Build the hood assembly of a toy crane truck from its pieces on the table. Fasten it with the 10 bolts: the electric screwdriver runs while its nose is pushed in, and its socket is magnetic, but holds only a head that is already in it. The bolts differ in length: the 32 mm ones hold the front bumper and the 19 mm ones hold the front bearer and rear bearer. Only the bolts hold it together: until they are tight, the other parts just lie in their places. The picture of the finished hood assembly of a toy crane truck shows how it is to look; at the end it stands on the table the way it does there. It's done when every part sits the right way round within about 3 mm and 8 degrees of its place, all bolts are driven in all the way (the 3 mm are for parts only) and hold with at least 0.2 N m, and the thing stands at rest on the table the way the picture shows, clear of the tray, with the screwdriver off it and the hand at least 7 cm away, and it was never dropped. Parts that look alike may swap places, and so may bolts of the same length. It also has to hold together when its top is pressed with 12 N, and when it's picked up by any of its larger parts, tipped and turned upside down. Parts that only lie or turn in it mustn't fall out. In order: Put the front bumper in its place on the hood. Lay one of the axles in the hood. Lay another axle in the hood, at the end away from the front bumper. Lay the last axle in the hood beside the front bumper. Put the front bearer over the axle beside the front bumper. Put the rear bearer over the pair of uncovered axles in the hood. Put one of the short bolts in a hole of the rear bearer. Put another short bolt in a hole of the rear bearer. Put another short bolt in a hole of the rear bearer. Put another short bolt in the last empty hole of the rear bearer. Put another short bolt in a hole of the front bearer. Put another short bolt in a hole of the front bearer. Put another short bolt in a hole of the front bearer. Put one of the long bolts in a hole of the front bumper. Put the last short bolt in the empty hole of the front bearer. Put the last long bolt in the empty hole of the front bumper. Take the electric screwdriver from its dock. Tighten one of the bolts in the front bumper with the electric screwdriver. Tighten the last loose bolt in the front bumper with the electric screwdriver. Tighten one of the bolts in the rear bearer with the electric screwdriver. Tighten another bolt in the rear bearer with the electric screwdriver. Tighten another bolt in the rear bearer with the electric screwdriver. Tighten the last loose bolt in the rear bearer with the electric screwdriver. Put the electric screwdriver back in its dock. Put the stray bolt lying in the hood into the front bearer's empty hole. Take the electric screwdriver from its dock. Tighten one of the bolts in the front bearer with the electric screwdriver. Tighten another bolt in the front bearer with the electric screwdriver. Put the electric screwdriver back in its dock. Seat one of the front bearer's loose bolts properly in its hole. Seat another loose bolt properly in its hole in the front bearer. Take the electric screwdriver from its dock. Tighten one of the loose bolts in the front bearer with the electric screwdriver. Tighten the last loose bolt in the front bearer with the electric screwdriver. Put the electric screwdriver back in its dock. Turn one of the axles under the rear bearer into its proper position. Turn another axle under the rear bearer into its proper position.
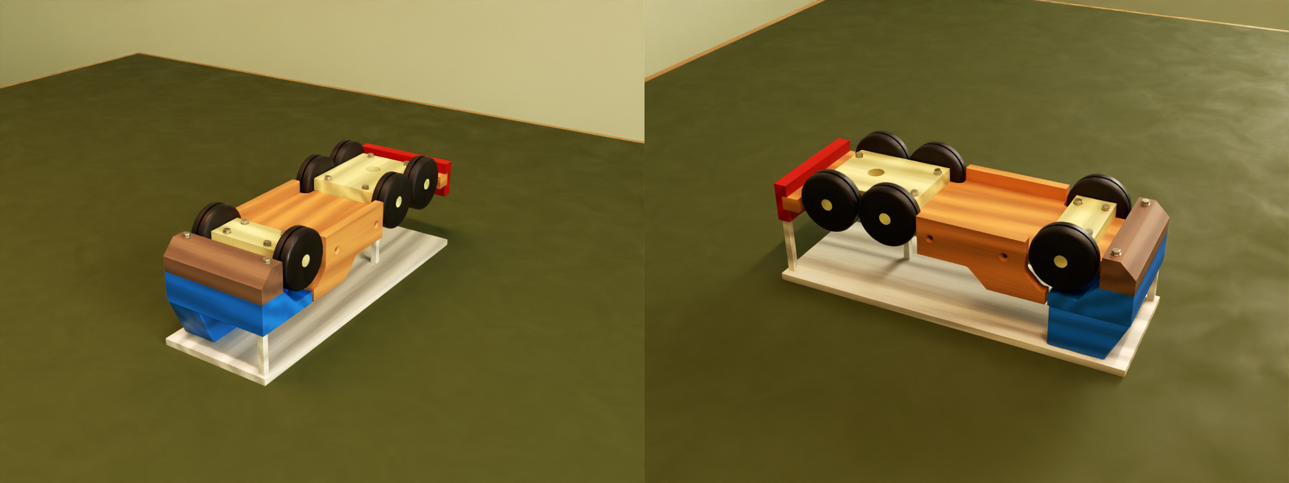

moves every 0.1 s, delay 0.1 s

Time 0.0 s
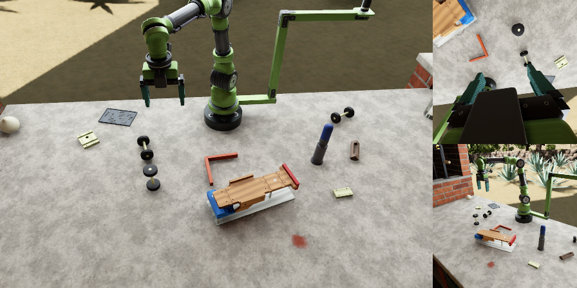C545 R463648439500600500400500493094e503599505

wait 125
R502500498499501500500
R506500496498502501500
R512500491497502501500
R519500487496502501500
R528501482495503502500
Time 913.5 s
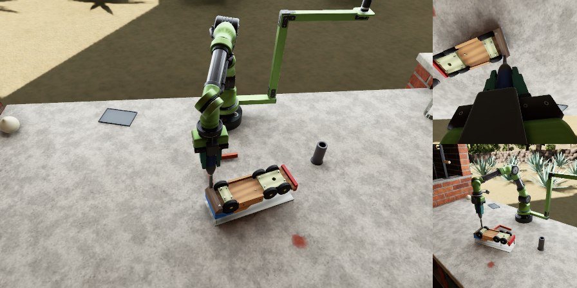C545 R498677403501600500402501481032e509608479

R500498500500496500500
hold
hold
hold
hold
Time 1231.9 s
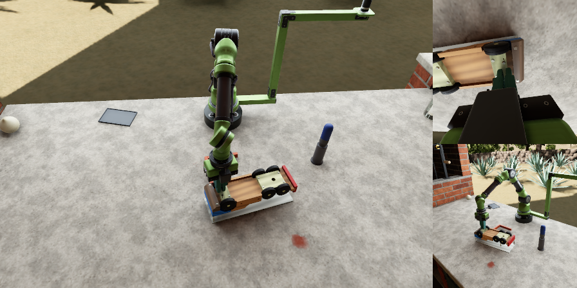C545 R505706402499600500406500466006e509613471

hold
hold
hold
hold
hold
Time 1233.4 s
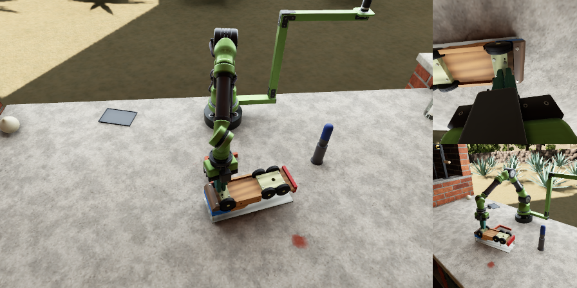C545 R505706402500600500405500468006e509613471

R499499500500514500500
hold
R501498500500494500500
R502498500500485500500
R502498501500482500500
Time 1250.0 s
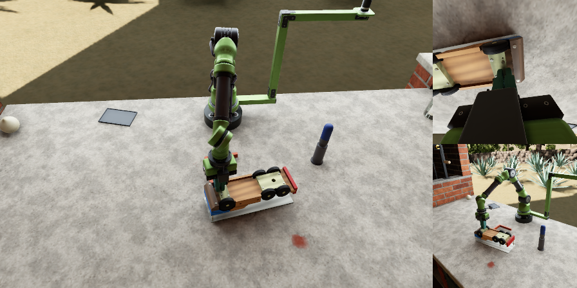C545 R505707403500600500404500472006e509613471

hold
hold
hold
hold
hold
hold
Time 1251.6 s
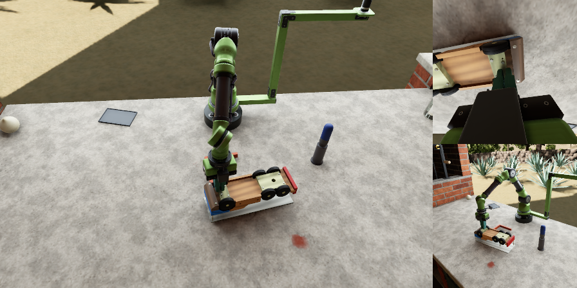C545 R505707403500600500404500472006e509613471

hold
hold
hold
hold
hold
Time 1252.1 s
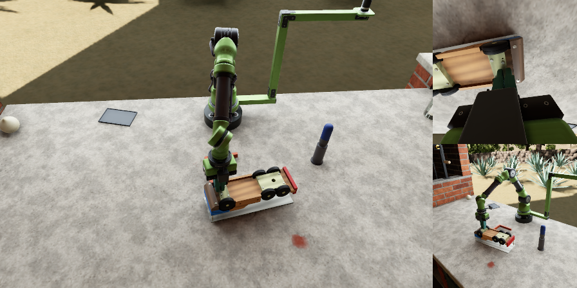C545 R505707403500600500404500472006e509613471

R500499500501500501500
R500500500504500501500
R500500500507500502500
R500500500508500502500
R500501500508500502500
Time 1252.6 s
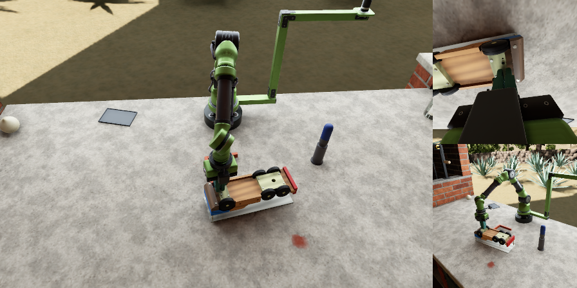C545 R505707403498600507404500472006e510614469

R500501500508500503500
R500501500508500503500
R500501500509500502500
R501501500508499502500
R501502500
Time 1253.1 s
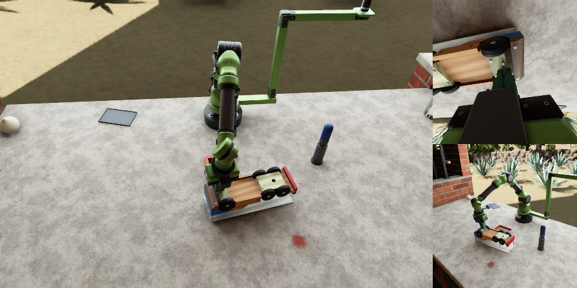C545 R505706403494598521404500473006e511619463

hold
R501502500500500500500
hold
hold
hold
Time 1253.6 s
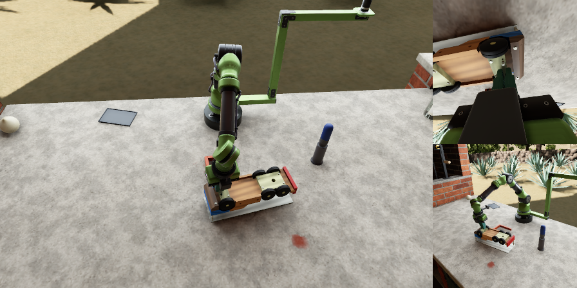C545 R505706403493597523404500473006e512621462

hold
hold
hold
hold
hold
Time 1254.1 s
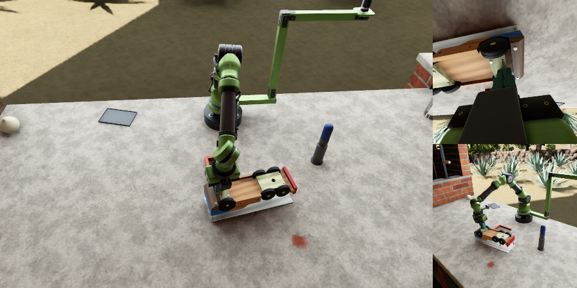C545 R505706403493597524404500473006e512621461

hold
hold
hold
hold
hold
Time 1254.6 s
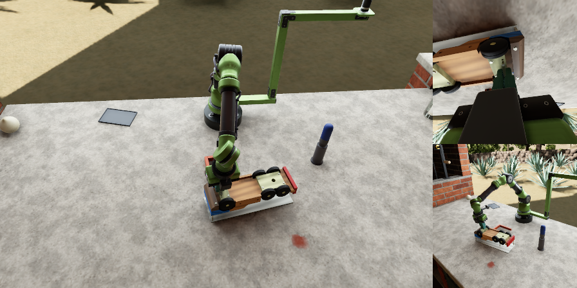C545 R505706403493597523404500473006e512621461

hold
hold
hold
hold
hold
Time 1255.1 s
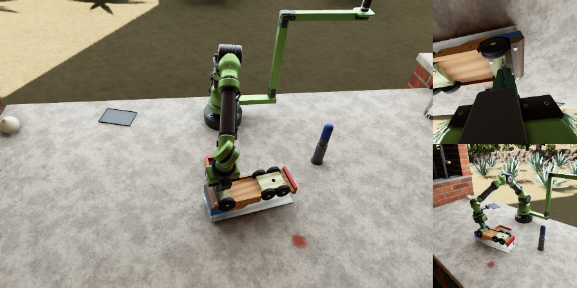C545 R505706403493597523404500473006e512621461

hold
hold
hold
hold
hold
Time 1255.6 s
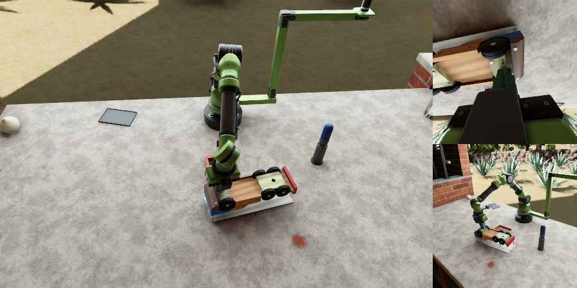C545 R505706403493597523404499472006e512621461

hold
hold
hold
hold
hold
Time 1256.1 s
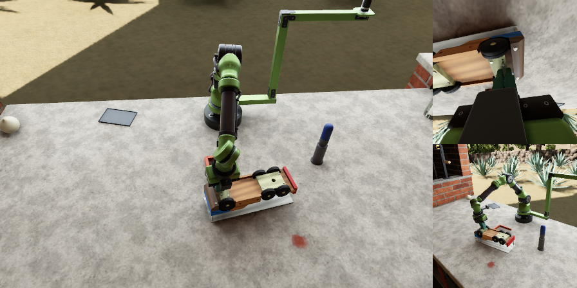C545 R505706403493597523404500473006e512621461

hold
hold
hold
hold
hold
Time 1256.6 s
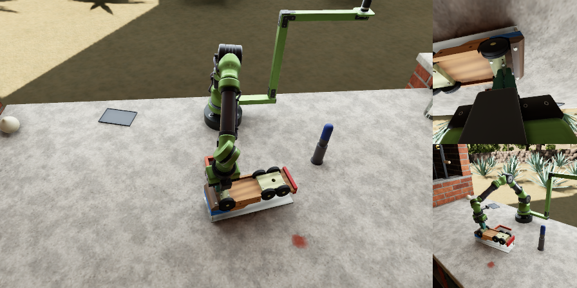C545 R505706403493597523404500472006e512621461

hold
hold
hold
hold
hold
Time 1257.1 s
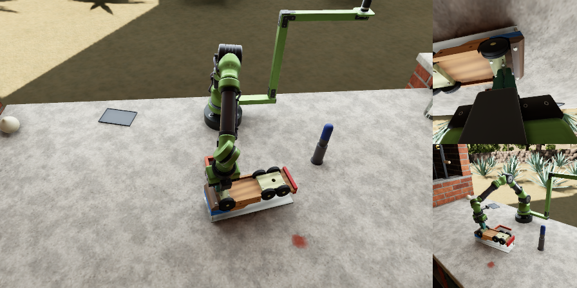C545 R505706403493597523404500473006e512621461

hold
hold
hold
R500500500
R499499501
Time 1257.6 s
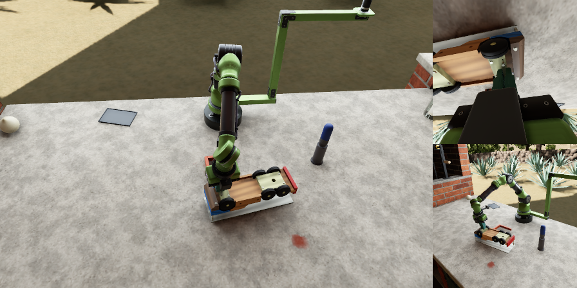C545 R505706403493597523404500473006e512621461

R499498501
hold
R499497500
R500496500
hold
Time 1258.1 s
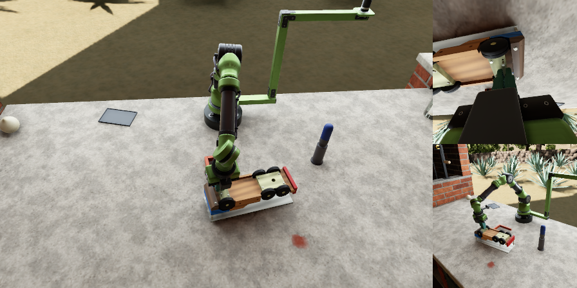C545 R505706403493597523404500473006e512621462

hold
hold
hold
hold
hold
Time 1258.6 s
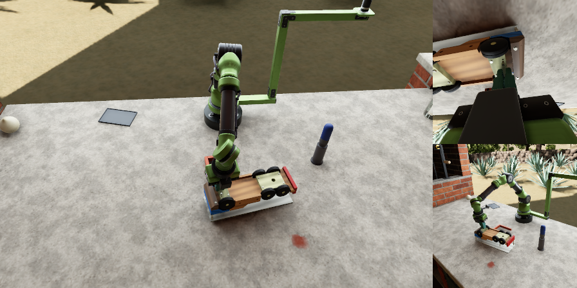C545 R505706403493597523404500473006e512620462

hold
R500498500
hold
hold
hold
